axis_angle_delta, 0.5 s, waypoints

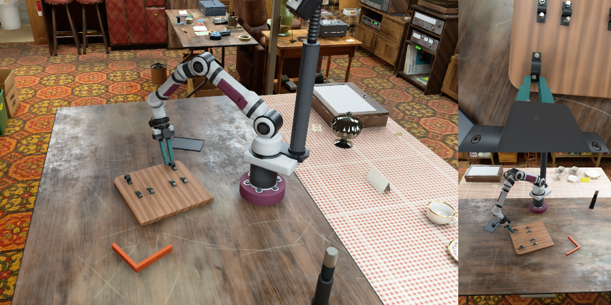R 66 -385 36, 16 32 -93, 89 -45 -1, 13. Camera 1142 506 932, -74 -42 -52, -51 86 3

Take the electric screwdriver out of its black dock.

position: 3.0 -0.3 3.1; rotation: -0.07 0.02 1.00 1.8
